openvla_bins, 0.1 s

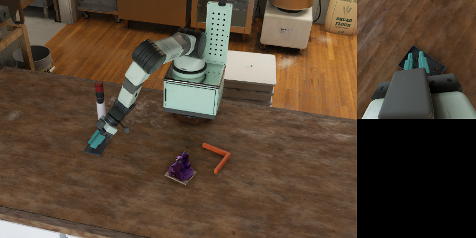R -373 107 1861, -63 76 14, -48 -53 70, 15. Camera 1228, 3 -80 -59

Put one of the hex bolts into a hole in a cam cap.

128 129 129 128 128 128 41
